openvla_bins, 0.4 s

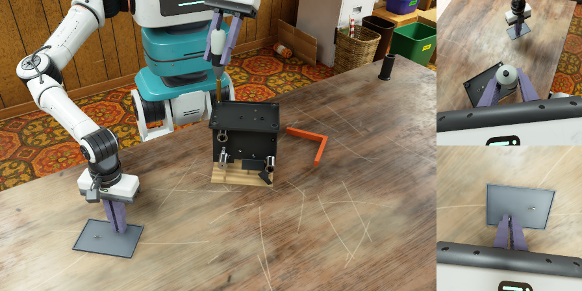R -245 201 1002, 1 78 63, -97 -14 18, 6. L -5 -219 1015, -28 95 12, -87 -30 39, 37. Base. Camera 798, -1 -78 -63

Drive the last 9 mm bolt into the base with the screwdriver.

128 128 128 128 128 128 7 126 128 128 128 128 128 53 128 128 128
